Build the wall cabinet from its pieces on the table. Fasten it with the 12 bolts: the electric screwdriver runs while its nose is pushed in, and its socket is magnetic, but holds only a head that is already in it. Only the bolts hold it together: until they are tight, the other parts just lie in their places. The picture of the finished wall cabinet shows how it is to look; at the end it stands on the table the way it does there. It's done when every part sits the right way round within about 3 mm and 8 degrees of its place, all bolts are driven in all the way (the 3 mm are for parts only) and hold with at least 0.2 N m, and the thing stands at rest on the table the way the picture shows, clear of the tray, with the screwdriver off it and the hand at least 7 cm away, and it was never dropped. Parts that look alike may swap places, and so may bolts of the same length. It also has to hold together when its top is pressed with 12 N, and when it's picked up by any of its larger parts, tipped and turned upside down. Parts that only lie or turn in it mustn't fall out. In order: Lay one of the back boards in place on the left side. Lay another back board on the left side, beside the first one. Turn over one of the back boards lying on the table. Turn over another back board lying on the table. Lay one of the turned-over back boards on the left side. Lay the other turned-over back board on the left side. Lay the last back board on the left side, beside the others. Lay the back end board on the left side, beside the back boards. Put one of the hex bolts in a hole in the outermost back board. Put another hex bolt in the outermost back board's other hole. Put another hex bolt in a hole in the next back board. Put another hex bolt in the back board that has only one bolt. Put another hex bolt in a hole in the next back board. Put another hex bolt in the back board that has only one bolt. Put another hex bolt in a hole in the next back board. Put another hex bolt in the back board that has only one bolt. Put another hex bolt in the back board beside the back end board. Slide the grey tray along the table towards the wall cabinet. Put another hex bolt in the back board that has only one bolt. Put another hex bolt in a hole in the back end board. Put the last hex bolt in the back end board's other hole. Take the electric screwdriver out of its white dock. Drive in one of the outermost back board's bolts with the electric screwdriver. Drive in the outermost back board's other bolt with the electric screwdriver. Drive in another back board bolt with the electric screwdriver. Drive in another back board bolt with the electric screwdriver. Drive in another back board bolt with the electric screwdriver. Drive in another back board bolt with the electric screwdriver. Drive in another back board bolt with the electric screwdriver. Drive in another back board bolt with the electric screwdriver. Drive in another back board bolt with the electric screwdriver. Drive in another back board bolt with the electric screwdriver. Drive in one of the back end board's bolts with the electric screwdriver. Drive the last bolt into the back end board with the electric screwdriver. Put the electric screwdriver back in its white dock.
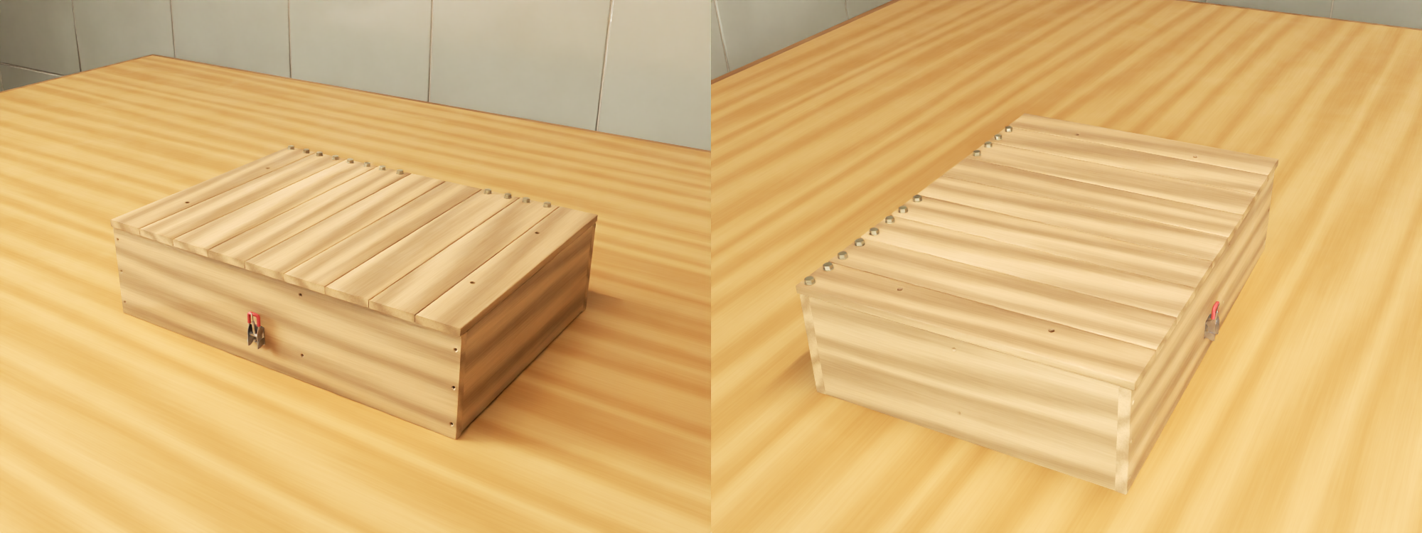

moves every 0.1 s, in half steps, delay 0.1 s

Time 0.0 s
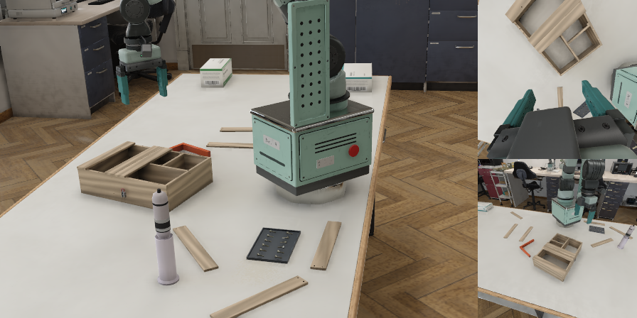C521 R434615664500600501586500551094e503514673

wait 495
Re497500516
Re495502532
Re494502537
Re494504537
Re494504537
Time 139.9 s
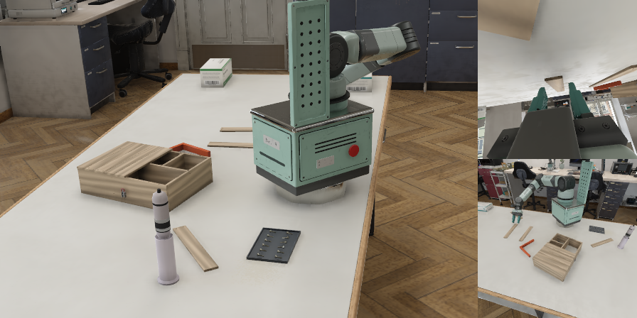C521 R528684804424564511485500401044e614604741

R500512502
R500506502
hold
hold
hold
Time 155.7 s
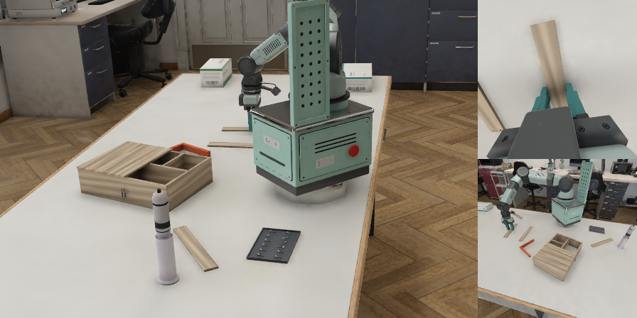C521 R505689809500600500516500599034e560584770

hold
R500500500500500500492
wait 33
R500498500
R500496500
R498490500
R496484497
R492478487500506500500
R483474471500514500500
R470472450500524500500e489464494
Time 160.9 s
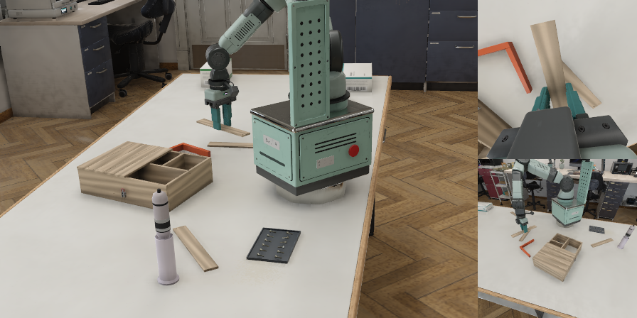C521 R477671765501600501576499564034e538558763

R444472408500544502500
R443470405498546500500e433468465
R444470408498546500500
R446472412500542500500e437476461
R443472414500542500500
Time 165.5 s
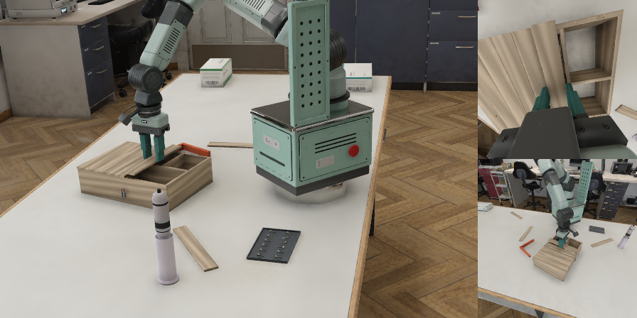C521 R432666690500600500586500449034e479547718

R498506500
R500506500e494496485
R502508500
R500506500
R502506500
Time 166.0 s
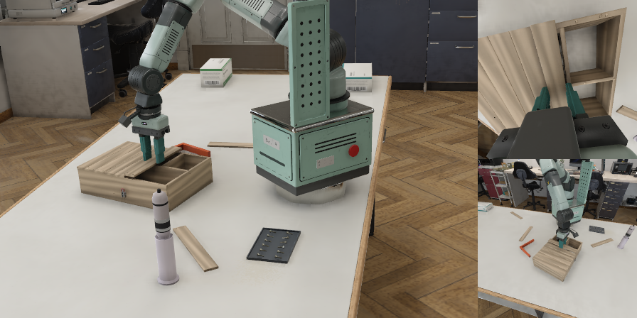C521 R432668690500600500586500449034e478547716

R500504498e496498489
R500504498
R498504500e494496485
R500504502
R500500500
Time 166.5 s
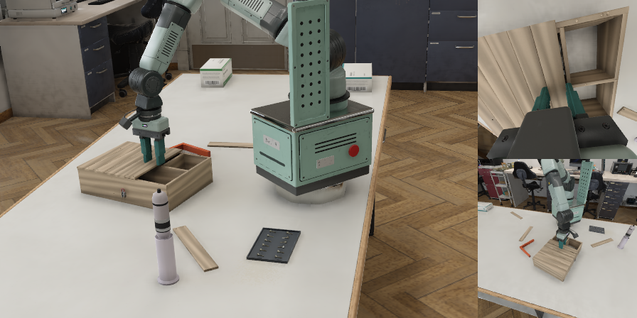C521 R432669690500600500586500449034e477546714

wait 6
R500500500500500500514
R500500500500500500507
hold
R500498500
hold
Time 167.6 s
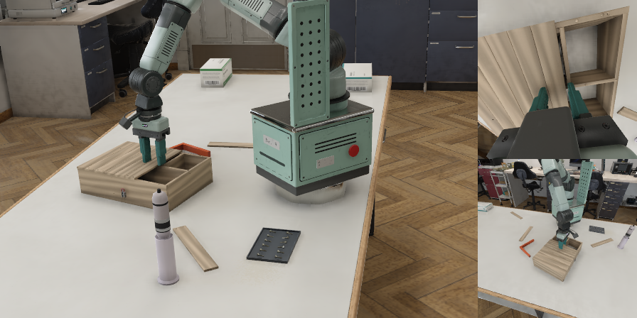C521 R432669690500600500586500449041e477546713

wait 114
R500498500
R500494500
R502488498
R502482500
R505474507500496500500
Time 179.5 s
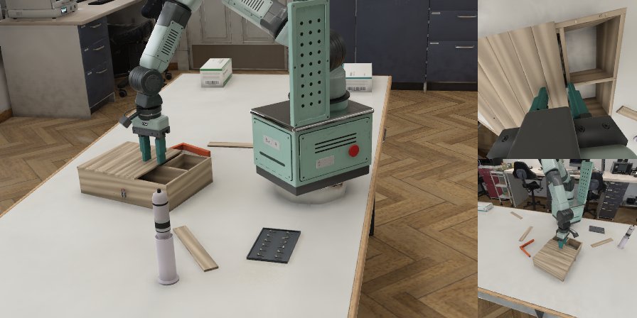C521 R432667690500600500586500449041e477545713

R512470516500490500509
R523472532500478500500e535482536
R535480548500468498500
R545492560500458498500
R554504568500452500500
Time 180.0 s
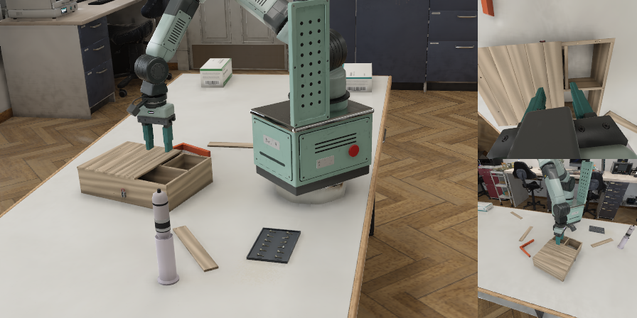C521 R435661695500600501591501459050e485540719

R563512575500446500500
R570514582500442500500e558502566
R568514582500442500500
R569514584500442498500
R564512581500446498500
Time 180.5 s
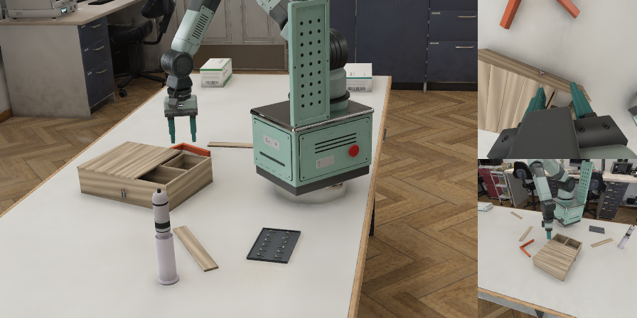C521 R453663716499600500599500511050e499539735

R562512581500446500500e570512556
R563514583500444500500
R565514586500444500500
R563514585500444498500
R557514582500446498500e574524543
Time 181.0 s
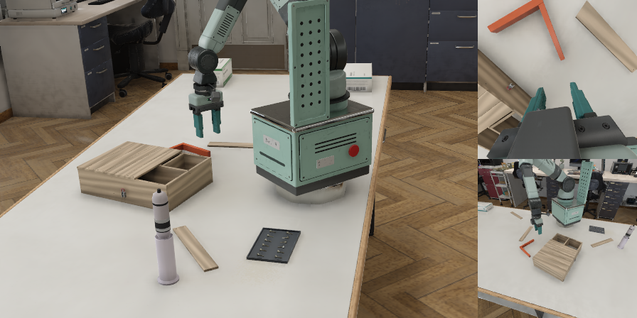C521 R468666736500600500584500554050e518542749

R563516585500444500500
R563516583500444500500
R562520579502446500500
R553524570502452500500e563532527
R540528551500464500500
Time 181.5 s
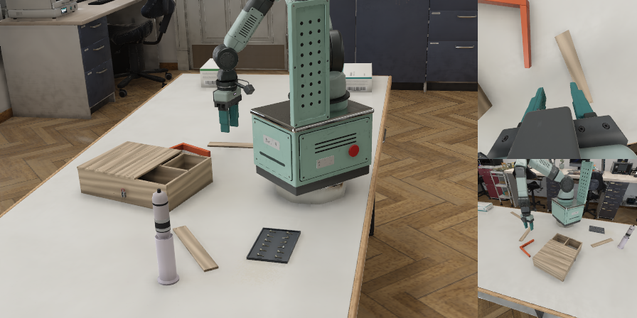C521 R485670758500600500547500588050e538549758

R525526533500478500500
R514522516502488500500
R505516505
R502508500
R500502500
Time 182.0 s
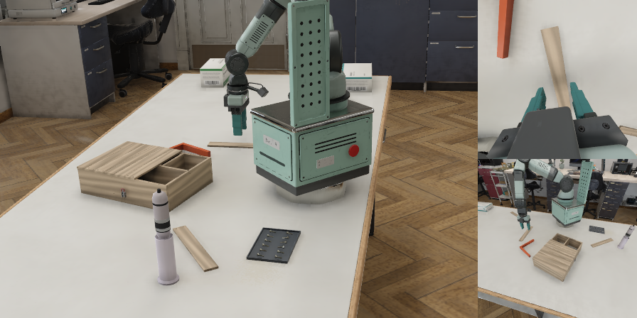C521 R493677768500600501525500597050e544555762

hold
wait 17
R500502500500500500494
R500510502
R499520504498500500500
R501532504
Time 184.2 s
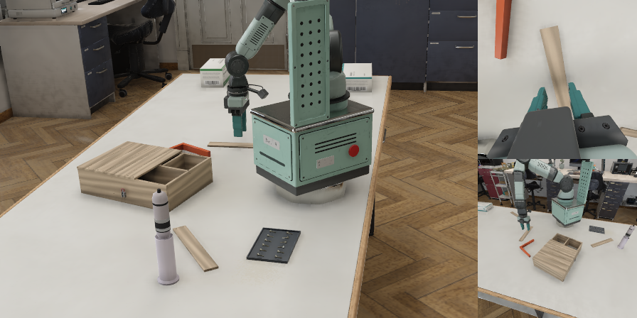C521 R493679768500600501525500597044e544556763

R501540504
R502538502
R499532504e494528511
R499520504
R500510502
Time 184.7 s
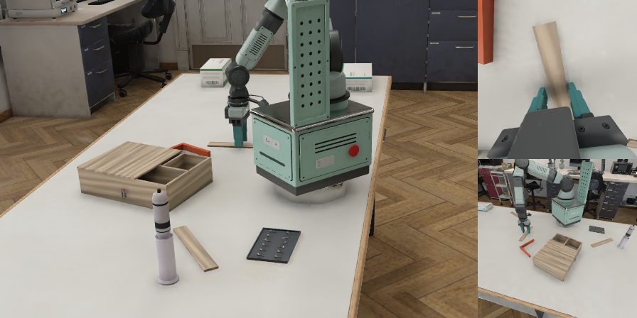C521 R493687769500600500525500597044e542563765

R500504502
hold
hold
R500500500
hold
R500500500500500500483
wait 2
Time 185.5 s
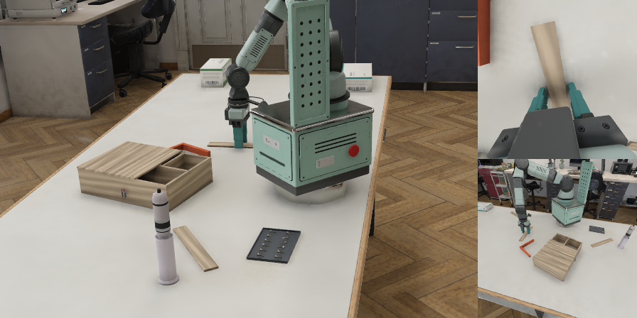C521 R493689770500600500525500597044e542564766

hold
hold
hold
R500500500500500500493
hold
R500500500500500500504
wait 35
R500498500
R500496500
R500490500
R502484498
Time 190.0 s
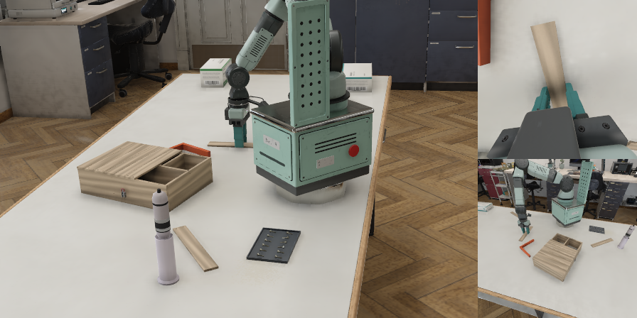C521 R493688770500600500525500597034e542564766

R502472498
R500456498
R495442493500504498500
R487434480500514498500e506450477
R476436462498524500500
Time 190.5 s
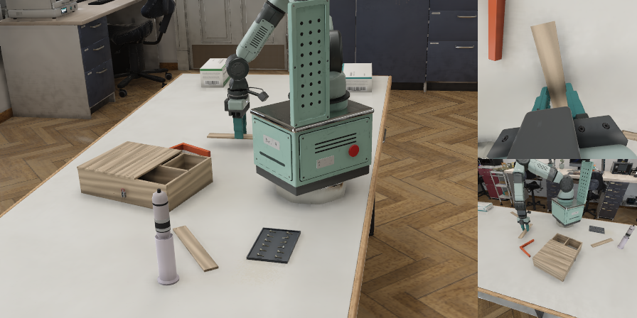C521 R493679769500600500526500597034e543557763

R462448445498536500500
R453464429500546500500
R451476417500554500500
R448482408500558500500e427466464
R442484407500558500500
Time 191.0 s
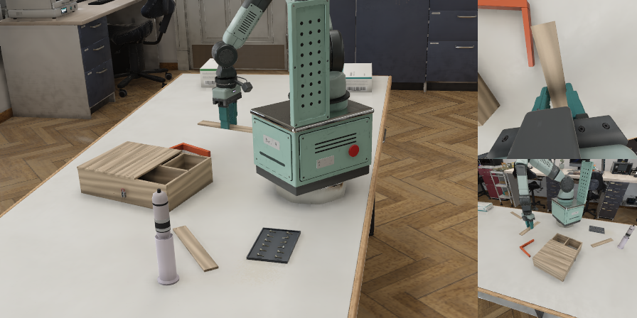C521 R484667756500600500553500585034e533544755

R438486407500558500500
R442486409498558500500
R442486409498560500500
R442486411500560500500e430484446
R441486413500558500500
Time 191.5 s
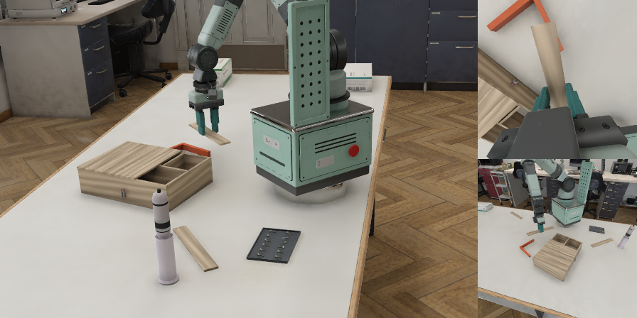C521 R469663731500600500589500545034e512537742

R442486409500558502500
R441486403500558502500e438492435
R439488405500558500500
R440492407500558500500
R444496412500556500500
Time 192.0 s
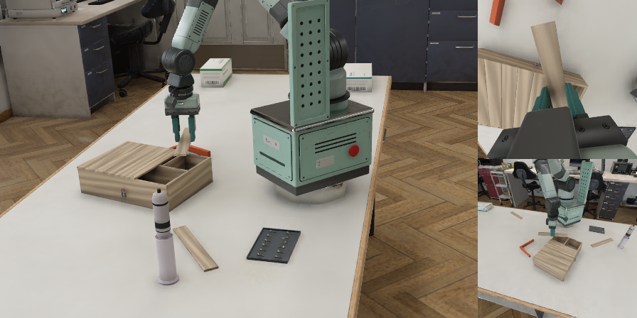C521 R453660707500600500600500493034e495535725

R452502421500550500500
R463514439500538500500
R478526464500522502500
R489532482498510502500e473514469
R495528493500504500500
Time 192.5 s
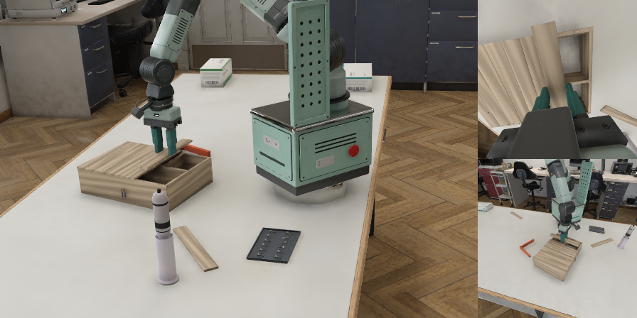C521 R440662686500600500587500450034e482537710

R496518499e487506478
R498510500
hold
hold
hold
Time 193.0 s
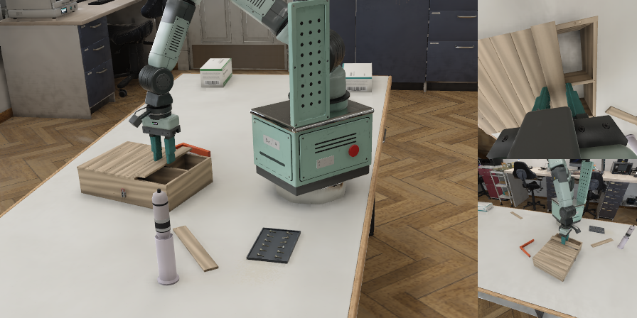C521 R440666685500600500586500449034e479539706

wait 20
R500502500e499498492
R498504502
R496506501e494500487
R498508502
R498506502
R500506502
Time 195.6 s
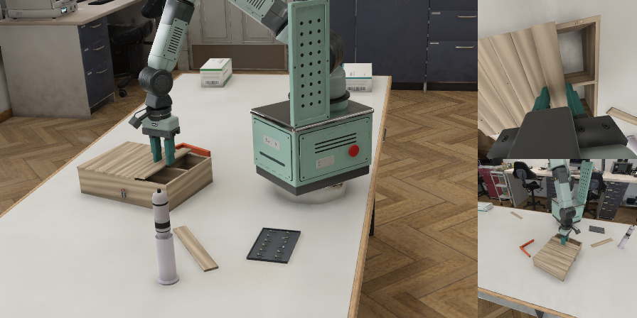C521 R439667685500600500586500449034e478539703

hold
R500504500
R500504500
hold
hold
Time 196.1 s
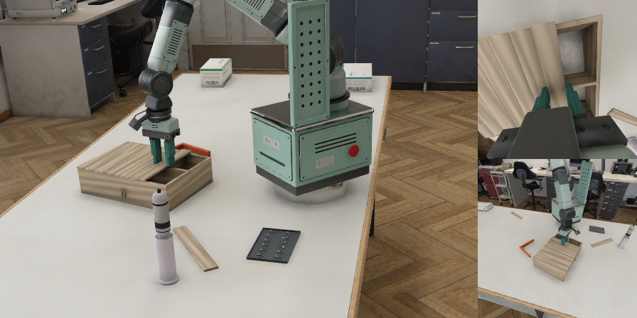C521 R439669686501600500586500449034e477540703

R500500500
hold
hold
R500500500500500500514
R500500500500500500507
R500498500
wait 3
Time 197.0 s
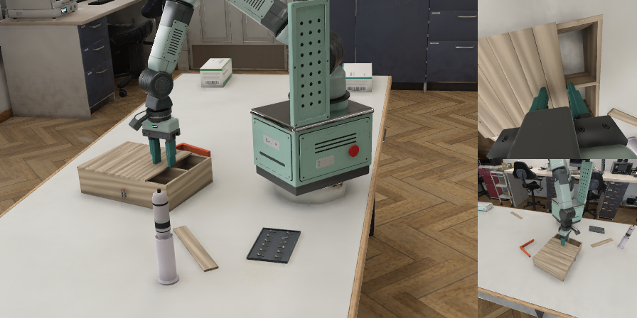C521 R439669686500600500586500449041e477540703

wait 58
R498498500
R498496500
R500492502
R500488500
R500474500
R502456500
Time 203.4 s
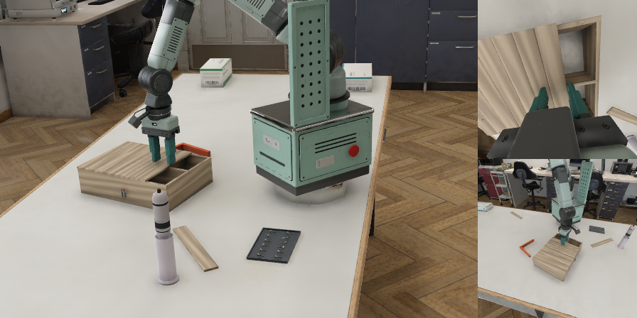C521 R439666686500600500586500449041e478539703

R503448494500498500509
R507450485500494500500
R510464463500488500500
R516482442500482500500
R521500422500476500500e492496464
